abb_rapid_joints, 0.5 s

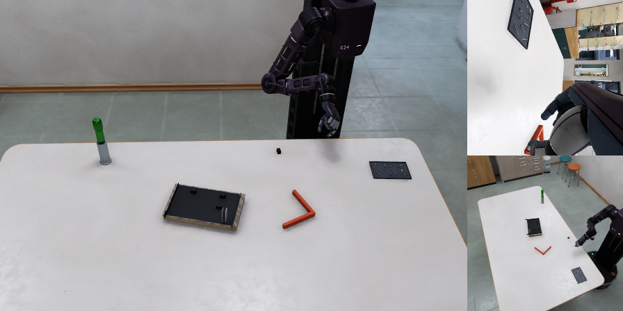R joints -9 29 -22 142 -15 -81 -10, 384 -195 124, 35 -57 -75, 87 49 3, 18, tips 12 18 104, 13 61 105, 6 37 62, -9 34 55, -18 33 50. Torso joints 686. Base. Camera 1756 -918 1328, -73 19 -66, 24 97 1
MoveAbsJ [-8.9,28.7,-22.0,141.5,-15.2,-80.6,-9.7], vmax, fine, tool0;
g_MoveTo 18.2;
Set_thumb [12.5,18.0,104.0];
Set_index [13.0,61.0,105.0];
Set_middle [5.5,36.5,62.4];
Set_ring [-8.6,34.3,55.2];
Set_little [-17.6,32.8,50.1];
Set_torso [685.5];
Set_base [0.0,0.0,0.0];

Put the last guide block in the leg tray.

MoveAbsJ [-21.5,14.4,2.4,136.9,-20.1,-74.3,-16.3], vmax, fine, tool0;
g_MoveTo 18.3;
Set_thumb [12.6,18.5,104.0];
Set_index [13.0,60.3,105.0];
Set_middle [5.5,36.6,61.7];
Set_ring [-8.6,34.4,54.5];
Set_little [-18.1,32.9,49.4];
